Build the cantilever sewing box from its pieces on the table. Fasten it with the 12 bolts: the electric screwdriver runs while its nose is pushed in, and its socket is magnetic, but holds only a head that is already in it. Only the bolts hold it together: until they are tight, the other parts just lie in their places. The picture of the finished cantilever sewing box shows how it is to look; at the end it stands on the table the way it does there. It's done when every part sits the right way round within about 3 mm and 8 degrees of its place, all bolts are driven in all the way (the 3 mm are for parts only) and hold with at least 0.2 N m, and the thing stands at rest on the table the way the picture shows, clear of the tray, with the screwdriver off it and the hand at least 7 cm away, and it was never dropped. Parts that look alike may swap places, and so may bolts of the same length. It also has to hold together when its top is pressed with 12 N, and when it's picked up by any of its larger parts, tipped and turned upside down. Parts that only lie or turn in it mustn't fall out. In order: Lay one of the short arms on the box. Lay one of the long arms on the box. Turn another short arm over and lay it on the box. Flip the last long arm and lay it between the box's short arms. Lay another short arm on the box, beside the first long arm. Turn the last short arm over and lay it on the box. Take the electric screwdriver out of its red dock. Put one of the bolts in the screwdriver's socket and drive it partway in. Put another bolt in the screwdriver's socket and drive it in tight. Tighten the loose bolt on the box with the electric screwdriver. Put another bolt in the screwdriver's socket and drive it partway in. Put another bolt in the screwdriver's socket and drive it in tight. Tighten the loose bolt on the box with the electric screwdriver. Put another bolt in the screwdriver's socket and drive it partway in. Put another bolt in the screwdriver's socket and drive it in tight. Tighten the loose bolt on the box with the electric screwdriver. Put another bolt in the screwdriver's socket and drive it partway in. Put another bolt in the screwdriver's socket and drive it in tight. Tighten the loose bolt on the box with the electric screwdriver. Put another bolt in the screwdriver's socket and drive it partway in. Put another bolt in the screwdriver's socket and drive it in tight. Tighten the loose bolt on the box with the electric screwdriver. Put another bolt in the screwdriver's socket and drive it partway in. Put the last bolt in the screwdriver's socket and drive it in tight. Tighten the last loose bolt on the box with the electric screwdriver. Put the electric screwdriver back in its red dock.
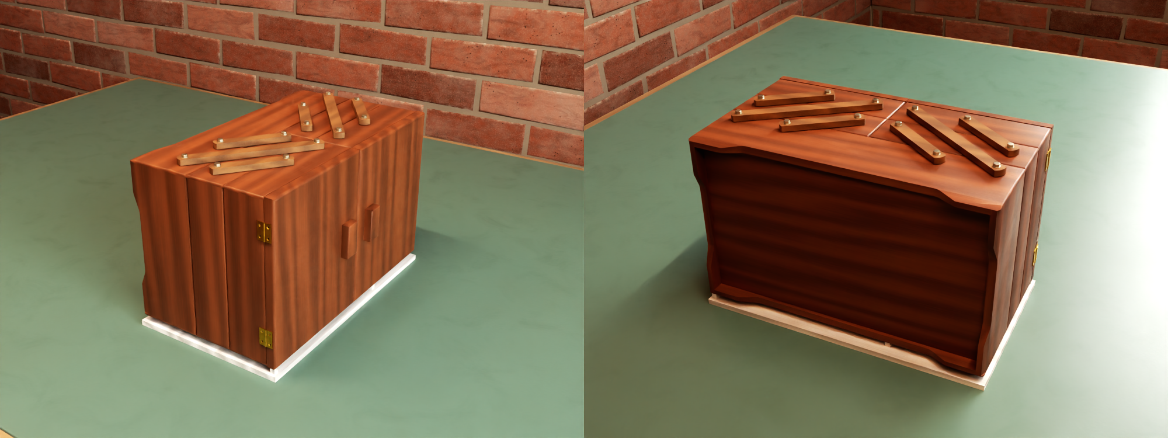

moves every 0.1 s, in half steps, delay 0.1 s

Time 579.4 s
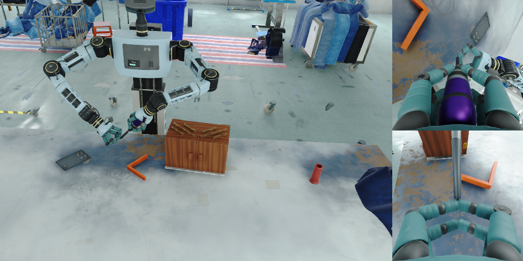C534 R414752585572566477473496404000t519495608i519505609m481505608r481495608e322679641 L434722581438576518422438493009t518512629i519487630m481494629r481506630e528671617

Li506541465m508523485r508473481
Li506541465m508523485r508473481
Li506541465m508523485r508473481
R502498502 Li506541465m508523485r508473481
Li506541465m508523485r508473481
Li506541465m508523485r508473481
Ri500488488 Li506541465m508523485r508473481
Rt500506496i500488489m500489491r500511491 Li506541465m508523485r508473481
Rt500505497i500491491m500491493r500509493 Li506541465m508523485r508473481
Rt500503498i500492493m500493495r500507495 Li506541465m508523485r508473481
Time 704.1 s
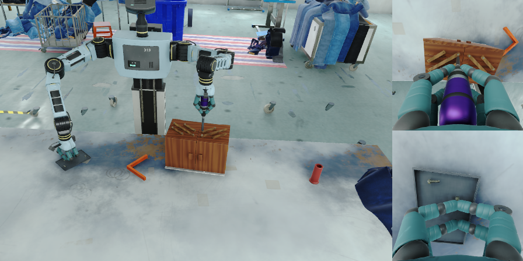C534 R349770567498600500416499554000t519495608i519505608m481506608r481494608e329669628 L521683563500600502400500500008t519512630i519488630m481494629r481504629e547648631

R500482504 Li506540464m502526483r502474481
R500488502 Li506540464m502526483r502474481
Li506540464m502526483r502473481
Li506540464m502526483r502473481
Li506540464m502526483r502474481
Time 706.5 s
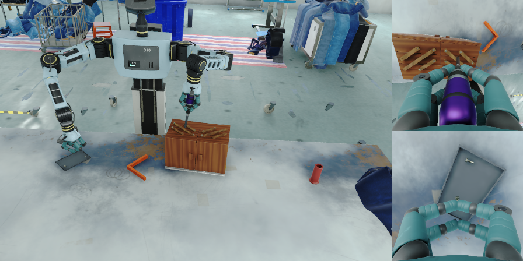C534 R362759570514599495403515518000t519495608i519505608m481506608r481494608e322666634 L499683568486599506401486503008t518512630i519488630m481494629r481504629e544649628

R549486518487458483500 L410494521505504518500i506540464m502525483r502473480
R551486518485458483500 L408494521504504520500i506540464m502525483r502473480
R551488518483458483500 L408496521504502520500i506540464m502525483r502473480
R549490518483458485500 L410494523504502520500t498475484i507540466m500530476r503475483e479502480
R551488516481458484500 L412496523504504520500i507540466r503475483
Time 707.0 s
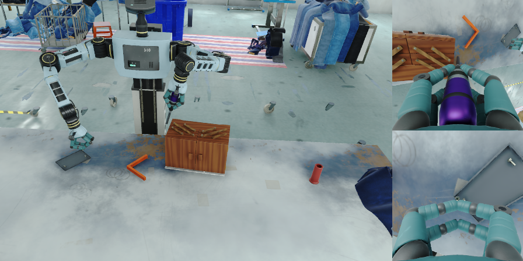C534 R373757573528596491405526486000t519495608i519505608m481506608r481494608e320666637 L480682572474596510404473505008t518512629i519488630m481494629r481504629e540651624

R551488516479460484500 L414498525504504520500t498474483i506540465m501528479r503474482
R551488518479460484500 L416508523504504520500i506540466m501528480r503474482
R549488516477460484500 L418520524504504520500i506540466m501528480r503474482
R551486518477460484500 L424534522504504522500t498474484i507540466m500530476r503475483
R551486518475462486500 L430544519504504522500i507540466r503475483
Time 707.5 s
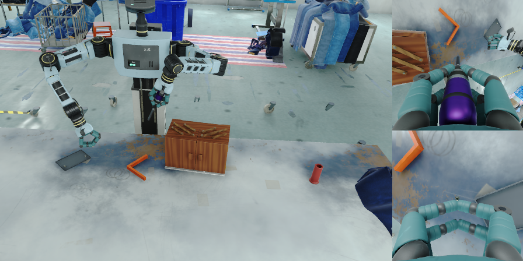C534 R384754576541590487417531454000t519495608i519505608m481506608r481494608e320667639 L462684576461591514409460507008t519512630i519488630m481494629r481504629e536654620

R553486518475462486500 L439554515504502522500i507540466r503475483
R555486518473462486500 L447564514502502522500i507540466r503475483
R555488516473464486500 L455572514502502522500i507540466r503475483
R553490518471464486500 L461576513502504522500i507540466r503475483
R553490518469466487500 L465578513503502518500i507540466r503475483
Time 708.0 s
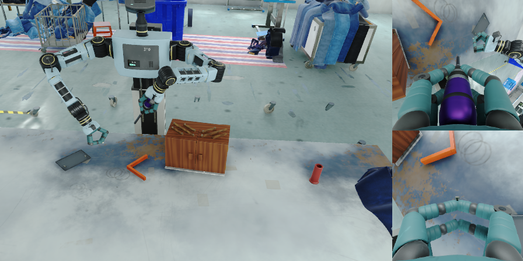C534 R395751580553583484436527428000t519495608i519505608m481506608r481494608e319670640 L449697579448583518416446507008t519512630i519488630m481494629r481504629e535663620

R551490520469466487500 L467578513501502516500i507540466r503475483e494540502
R551488518467466487500e502512498 L467572513501502512500i507540466r503475483
R551486518467466487500 L467564511501502510500i507540466r503475483
R551488516467468487500 L467556509i507540466m500529477r503475483
R551496518467470487500 L469548508500500504500i507540466r503474483
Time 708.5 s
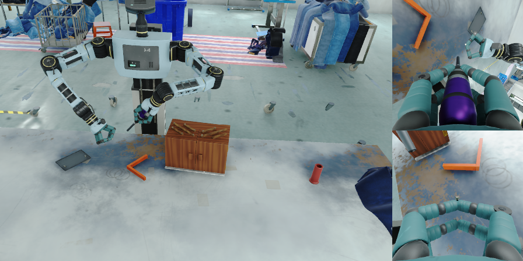C534 R406749583565574480458512410000t519495608i519505608m481506608r481494608e320673640 L441712581440577521422438508008t519512630i519488630m481494629r481504629e532671619

R541508515469474489500 L473538508i507540466r503475483
R529522510477482492500 L477530508i507540466r503474483
R515524507484488495500 L485520507i507540466r503474482
R506516504i500496496 L492510505i507540466r503474482
R502506502 Li507540466r503474482
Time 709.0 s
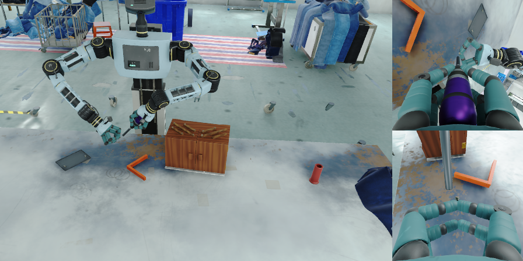C534 R413752585572566478473498404000t519495608i519504608m481506608r481494608e322679640 L436720583439577521423437508008t519512630i519488630m481494629r481504629e530674618

Li507540466r503474482
Li507540466r503474482
Li507540466r503474482
Li507540466r503474482
Li507540466r503474482
Li507540466r503474482
Li507540466r503474482
Li507540466r503474482
Li507540466r503474482
Li507540466r503474482
Li507540466r503474482
Li507540466r503474482
Li507540466r503474482
Li507540466r503474482
Li507540466r503474482
Li507540466r503474482
Li507540466r503474482
Li507540466r503474482
Li507540466r503474482
L500498500498500500500i507540466r503474482
L494500496494504502500i507540466r503474482
L491504491492506501500i507540466r503474482
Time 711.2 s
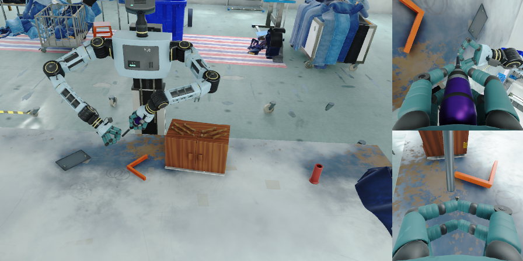C534 R413752585572566478473497404000t519495608i519505608m481506608r481494608e322679640 L435720582439577520423437509008t519512630i519488630m481494629r481504629e529674618

L491506493494506500500i507540466r503474482
L492504495496504500500i507540466r503474482
L496502500i507540466r503474482
Li507540466r503474482
Li507540466r503474482
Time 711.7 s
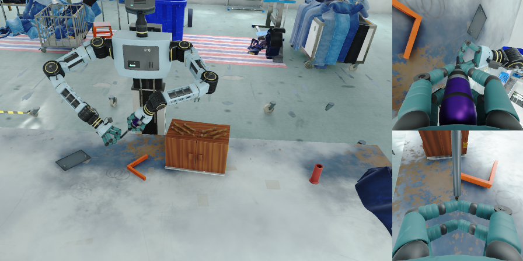C534 R413752585572565478473497404000t519495608i519505608m481506608r481494608e322679640 L434722581440577520424437513008t519512630i519488630m481494628r481504629e527675617

Li507540466r503474482
Li507540466r503474482
Li507540466r503474482
Li507540466r503474482
Li507540466r503474482
Li507540466r503474482
Li507540466r503474482
Li507540466r503474482
Li507540466r503474482
Rt500504497i500493494m500493495r500507495 Li507540466r503474482
R502496500t500506495i500490491m500490492r500510492 Li507540466r503474482
Rt500507495 Li507540466r503474482
Ri500489491m500490492 Li507540466r503474482
R504496502t500506497i500491493m500491494r500508494 Lt498475484i507540466r503474482
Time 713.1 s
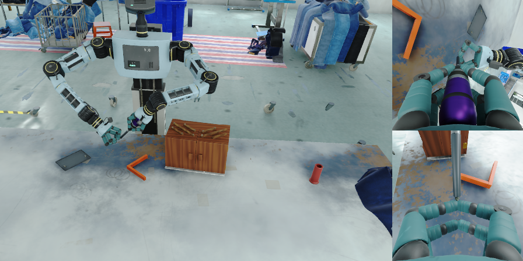C534 R413752585572566478473497404000t519496608i519504608m481505607r481495607e322679640 L434722581440577520424437513008t519512630i519488630m481494628r481504629e527675617

Rt500504498i500493495m500494496r500506496 Li507540466r503474482
R504496504t500502499i500496497m500497498r500503498 Li507540466r503474482
R502496504i500497498m500498499r500502499 Li507540466r503474482
R500496504t500501499 Li507540466r503474482
R500496502i500497497 Li507540466r503474482
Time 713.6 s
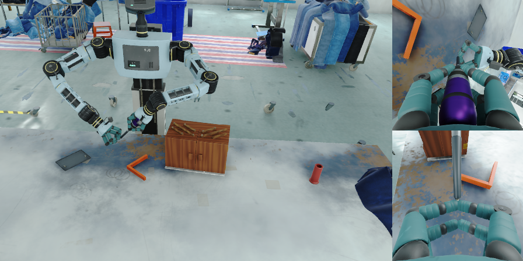C534 R414751585572565478473497404000t519496609i519505608m481506608r481494608e322678640 L434722581440577520424437513008t519512630i519488630m481494628r481504629e527675617

R500498500 Li507540466r504474482
Rt500502499i500496497m500497498r500503498 Li507540466r504474482
Rm500496497r500504497 Li507540466r504474482
R502500500t500503498i500495496 Li507540466r504474482
Rm500495496r500505496 Li507540466r504474482
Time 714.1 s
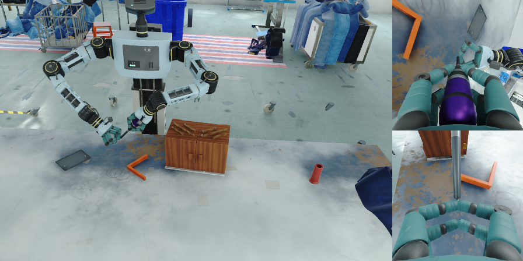C534 R414751585572566478474497404000t519496609i519505608m481506608r481494608e322678640 L434722581439577520424437513008t519512630i519488630m481494628r481504629e527675617

R504498502t500504498i500494496m500494496r500506496 Li507540466r504474482
R502496504 Lt498476486i509539469r500470475
R502496504 Li509539469
Rt500503498m500495497r500505497 Li509539469
R502498502i500494496 Li509539469
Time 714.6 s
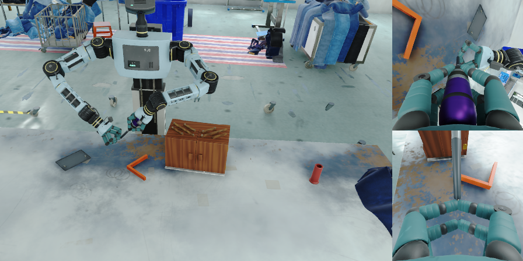C534 R414751585572565478473497404000t519496609i519505609m481506608r481494608e322678640 L434722581439577519424437513008t519512630i519488630m481494629r481504629e527675617

Li509539469
Rt500504497i500494495m500494496r500506496 Li509539469
Ri500493494r500506495 Li509539469
Rt500505496m500493495r500507495 Li509539469
Ri500492494 Li509539469
Ri500491493m500492494r500508494 Li509539469
Rt500506495m500491493 Li509539469
Ri500490492r500509493 Li509539469
Ri500491493m500492494r500508494 Li509539469
Rt500504497i500493495m500494496r500506496 Li509539469
R500500502t500503497i500495496m500496497r500504497 Li509539469
R498502502t500503498i500496497 Li509539469
R498504504t500502498m500497498r500503498 Li509539469
R498504504i500497498 Li509539469
R496504504m500498498r500502498 Li509539469
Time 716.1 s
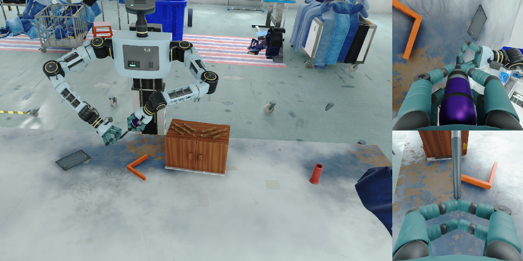C534 R414752585572565478474497404000t519495609i519505609m481506609r481494609e322679640 L434722581440577520424437513008t519512630i519488630m481494629r481504629e527675617

R496504504i500498498 Li509539469
R496504504t500502499 Li509539469
Rm500498499r500502499 Li509539469
Li509539469
Ri500498499 Li509539469
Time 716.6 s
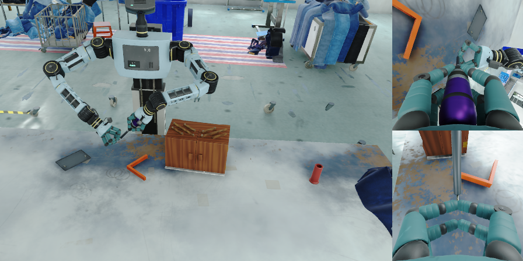C534 R413753585572566478473497404000t519496609i519505609m481506609r481494609e321679641 L434722581440577519424437513008t519512630i519488630m481494629r481504629e527675617

Li509539469
Li509539469
Li509539469
Li509539469
Li509539469
Li509539469
Li509539469
Li509539469
Li509539469
Li509539469
Li509539469
Li509539469
Li509539469
Li509539469
R500500502t500501500i500499500m500499500r500501500 L508490501i510539469
R500502502t500499500i500501500m500501500r500499500 L514480499i510539469
R498504504t500493500i500506500m500506500r500494500 L526462498500500498500i510539469
R496504504t500497500i500502500m500501500r500499500 L534442497498500496500i510539469
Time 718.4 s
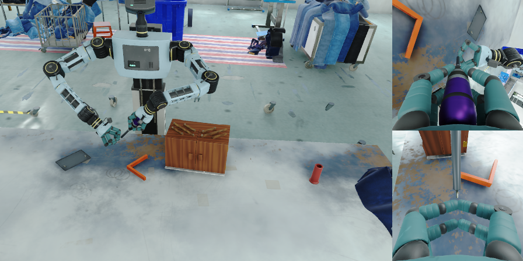C534 R412753585572565478473497404000t519494609i519507609m481508609r481492609e322679641 L436719581440577520423437513008t519512630i519488630m481494629r481504629e529674618

R494504504502502502500t500494500i500506500m500504500r500496500 L542420497499498492500i510539469
R492504501504502504500t500498500i500503500m500501500r500498500 L546400500499498486500i510539469
R488504501504502506500t500496500i500504500m500503500r500496500 L548386500499496484500i510539469
R484504499505502508500 L548380502497496482500i510539469
R478504498509504511500m500502500 L556382500498496480500i510539469e514432503
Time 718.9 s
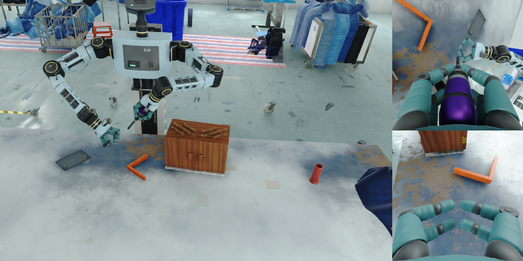C534 R410754585570568479473498404008t519488609i519512610m481512609r481487609e321679641 L445700580446583517418444512008t519512630i519488630m481494629r481504629e533663619

R474502498513506515500 L568386501498496480500i510539469
R470502496515506519500 L584400503498496480500i510539469
R466506495518508524500 L598418504498496480500i510539469
R460506493520510528500 L612442505498496478500i510539469
R455506490522512530500 L622462506498496478500i510539469
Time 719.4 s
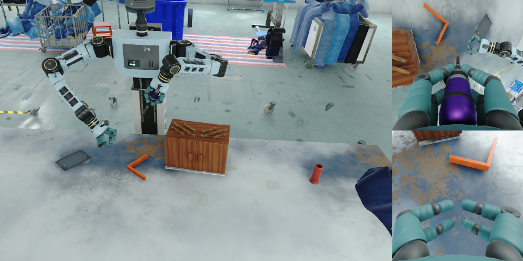C534 R403756584559579484468505406010t519487610i519513610m481513609r481487609e322673638 L463681580458590514410457510008t519512630i519488630m481494628r481504629e539653623

R449508490523514534500 L628478504498496480500i510539469
R447508490525514536500 L630490504498496480500i510539469
R445510490525516538500 L632496502498496480500i510539469
R443510489525516538500 L630498500498496480500i510539469
R443510489523516538500 L628498500497496482500i510539469
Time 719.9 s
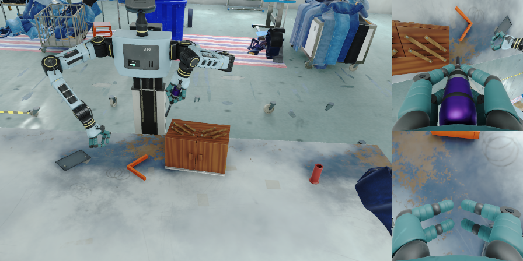C534 R392759582537593494455512411010t519487610i519513610m481513609r481487609e324669633 L490679580471595511405470507008t519512630i519488630m481494628r481504629e548651633

R441508487521516540500 L627498498497496482500i510539469
R441510489521518540500 L626498500496496480500i510539469
R441510489521518542500 L628496502496494480500i510539469
R445510490519518540500 L628496504496494480500i510539469
R449510490517516537500 L626498504496494480500i510539469
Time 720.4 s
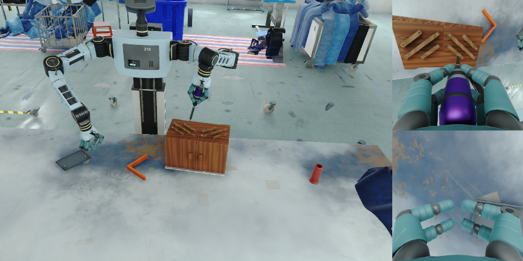C534 R379761579510599506441511420010t519487610i519513610m481513609r481487609e329668627 L517679579483598507402482504008t519512630i519488630m481494628r481504629e554651642

R450510492515514535500 L626498504496496480500i510539469
R452508494513514535500 L624498504496496480500i510539469
R458508497510512531500 L620498504495496482500i510539469
R466506497508510525500 L612500505497496482500i510539469
R472506498506508521500e526498478 L586510505497496484500i510539469
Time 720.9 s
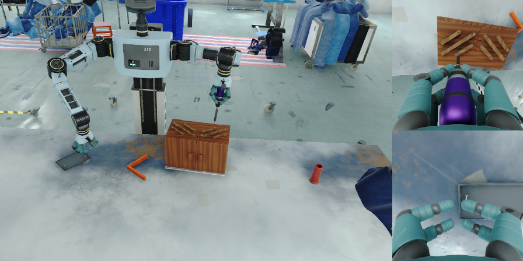C534 R369763578488598516432503427010t519487610i519513610m481513609r481487609e335668622 L543679579495600504400495502008t519512630i519488630m481494628r481504629e557651648

R474504496505508518500 L554522504497496488500i510539469e505502514
R480502498503506514500 L526524502497498492500i510539469
R488500499 Li510539469
Li510539469
Li510539469
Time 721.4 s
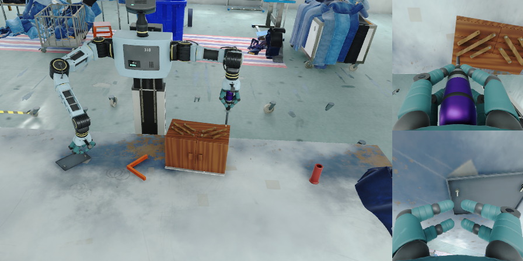C534 R365764577480596519429499429010t519487610i519513610m481513609r481487609e338667620 L551683579500600503400500500008t519512630i519488630m481494628r481504629e558651650

Li510539469
Li510539469
Li510539469
Li510539469
Li510539469
Li510539469
Li510539469
Li510539469
Li510539469
Li510539469
Li510539469
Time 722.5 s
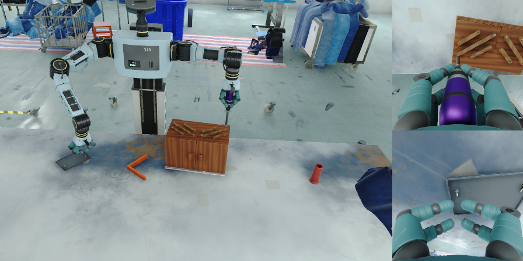C534 R365764577480596519429499429010t519487610i519513610m481513609r481487609e338667620 L551683579501600503400501500008t519512630i519488630m481494628r481504629e558651650

Li510539469
Li510539469
Li510539469
Li510539469
Li510539469
Li510539469
Li510539469
Li510539469
Li510539469
Li510539469
L498502500i510539469
L500510498i510539469
L500514498i510539469
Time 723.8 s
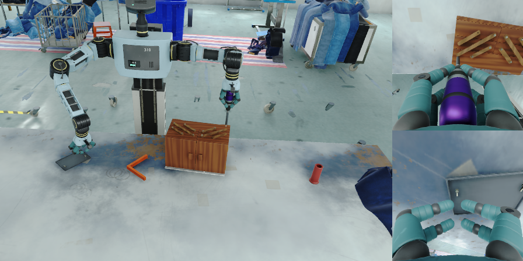C534 R365764577480596519429499429010t519487610i519513610m481513609r481487609e338667620 L551684579501600503400501500008t519512630i519488630m481494628r481504629e558652650

L500512500i510539469
Li510539469
Li510539469
Li510539469
Li510539469
Li510539469
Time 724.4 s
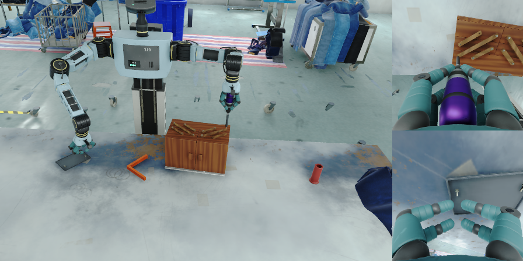C534 R365764577480596519429499429010t519487610i519513610m481513609r481487609e338667620 L551686578501600503400501500008t519512630i519488630m481494628r481504629e558652650

Li510539469
Li510539469
Li510539469
Li510539469
Li510539469
Li510539469
Li510539469
L496498502i510539469
L496500502i510539469
L496502502i510539469
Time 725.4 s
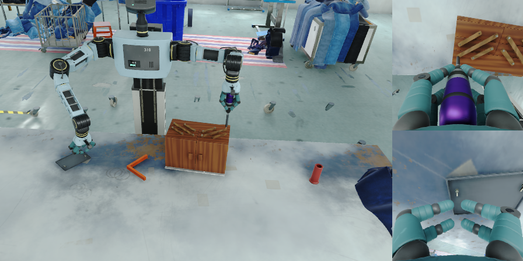C534 R365764577480596519429499429010t519487610i519513610m481513609r481487609e338667620 L551686578501600503400501500008t519512630i519488630m481494628r481504629e558652650

L496502502i510538469
L496504502i510538469
L498496502i510539469
Li510539469
Li510539469
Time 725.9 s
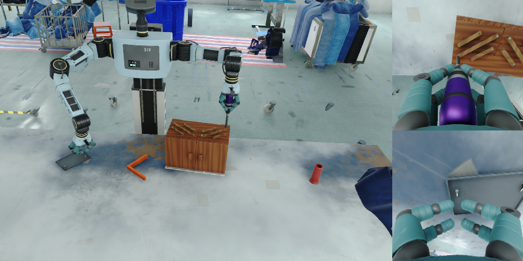C534 R365764577480596519429499429010t519487610i519513610m481513609r481487609e338667620 L551687578501600503400501500008t519512630i519488630m481494628r481504628e558652650

L498494504i510538469
Li510538469
Li510539469
Li510539469
Li510539469
L496498504i510538469
L496500504i510538469
L498502504i510539469
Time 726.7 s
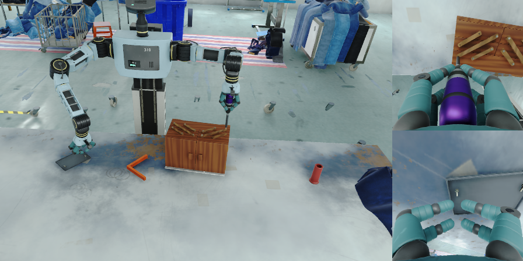C534 R365764577480596519429499429010t519487610i519513610m481513609r481487609e338667620 L551687578501600503400501500008t519512630i519488630m481494628r481504628e558652650

L498504502i510539469
L498504502i510538469
L498502502i510538469
L498502502i510538469
Li510539469
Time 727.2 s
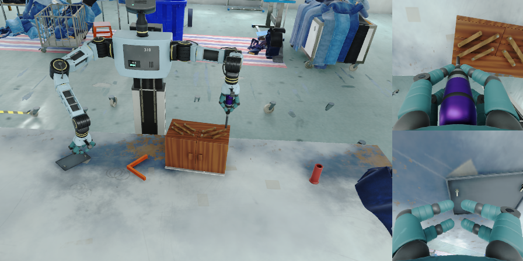C534 R365764577480596519429499429010t519487610i519513610m481513609r481487609e338667620 L551688578500600503400500500008t519512630i519488630m481494628r481504628e558653650

L498502502i510539469
L498496502i510538469
Li510538469
Li510538469
Li510538469
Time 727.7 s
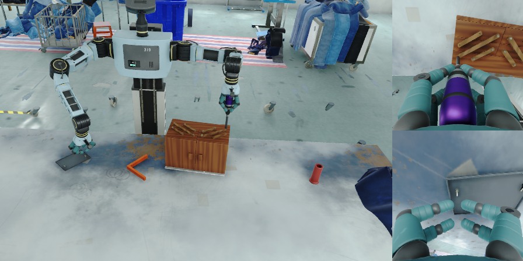C534 R365764577480596519429499429010t519487610i519513610m481513609r481487609e338667620 L551689578501600503400501500008t519512630i519488630m481494628r481504628e558653650

Li510538469
Li510538469
L498496504i510538469
Li510538469
Li510538469
Li510538469
Li510538469
Li510538469
L496498504i511538469
L496500504i511538469
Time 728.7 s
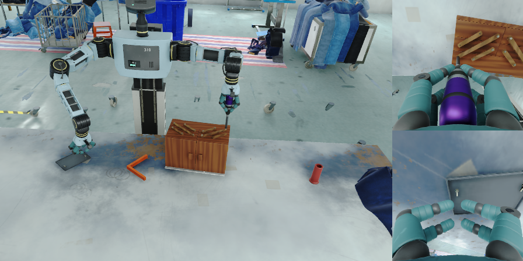C534 R365764577480596519429499429010t519487610i519513610m481513609r481487609e338667620 L551689578501600503400501500008t519512630i519488630m481494628r481504628e558653650

L496500506i511538469
L495500508i511539469
L495498508i511539469
Li511539469
L500500504i511539469
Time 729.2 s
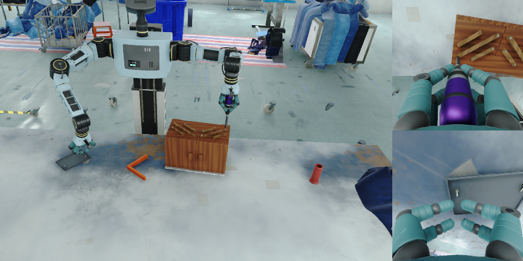C534 R365764577480596519429499429010t519487610i519513610m481513609r481487609e338667620 L550689579501600502400501500008t519512630i519488630m481494628r481504628e559653651

L500500500i511539469
L502500498i511538469
Li511538469
Li511538469
Li511538469
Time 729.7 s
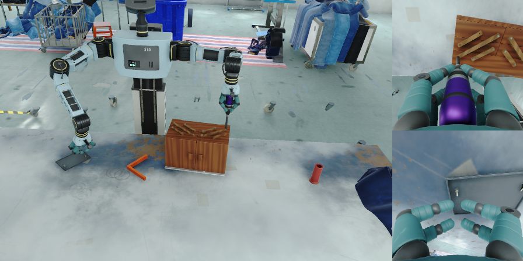C534 R365764577480596519429499429010t519487610i519513610m481513609r481487609e338667620 L551689578501600502400500500008t519512630i519488630m481494628r481504628e559653651

Li511538469
Li511538469
Li511538469
Li511538469
Li511538469
Li511538469
Li511538469
Li511538469
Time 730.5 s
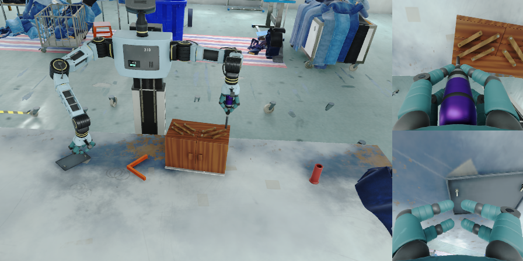C534 R365764577480596519429499429010t519487610i519513610m481513609r481487609e338667620 L551689578501600502400501500008t519512630i519488630m481494628r481504628e559653651

Li511538469
Li511538469
Li511538469
Li511538469
L498502502i511538469
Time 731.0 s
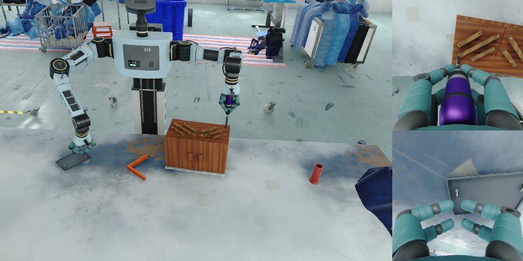C534 R365764577480596519429499429010t519487610i519513610m481513609r481487609e338667620 L551689578501600502400501500008t519512630i519488630m481494628r481504628e559653651

L500506502i511538469
L500508504i511538469
L500510504i511538469
L500512504i511538469
L500512502i511538469
L500512502i511538469
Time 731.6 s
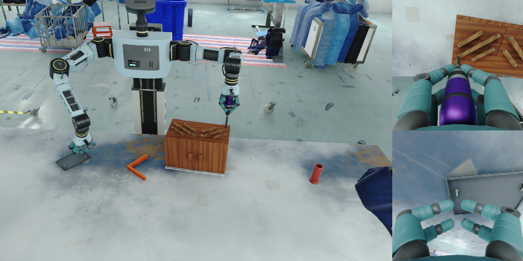C534 R365764577480596519429499429010t519487610i519513610m481513609r481487609e338667620 L551690578501600502400501500008t519512630i519488630m481494628r481504628e559653651

Li511538469
Li511538469
L502512502i511538469
Li511538469
Li511538469
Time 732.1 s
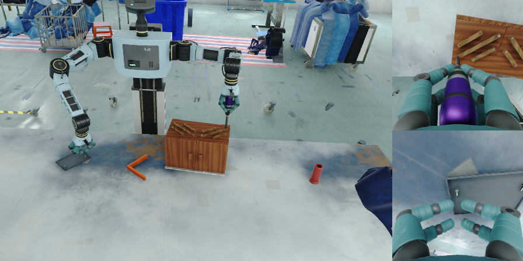C534 R365764577480596519429499429010t519487610i519513610m481513609r481487609e338668620 L551690578501600502400501500008t519512630i519488630m481494628r481504628e559653651

Li511538469
L502512502i511538469
Li511538469
L500514502i511538469
Li511538469
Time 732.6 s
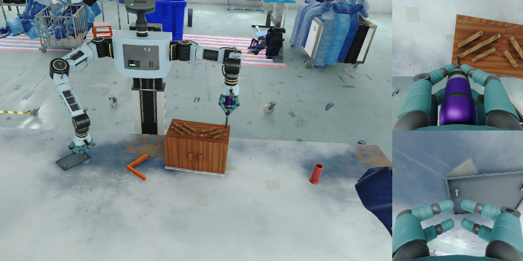C534 R365764577480596519429499429010t519487610i519513610m481513609r481487609e338668620 L551690579501600502400501500008t519512629i519488630m481494628r481504628e559653651

Li511538469
Li511538469
Li511538469
Li511538469
Li511538469
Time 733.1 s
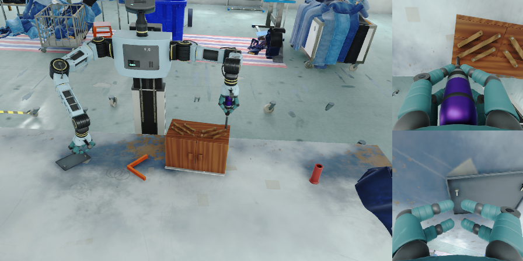C534 R365764577480596519429499429010t519487610i519513610m481513609r481487609e338668620 L550690578501600502400501500008t519512629i519488630m481494628r481504628e559653651

Li511538469
Li511538469
Li511538469
Li511538469
Li511538469
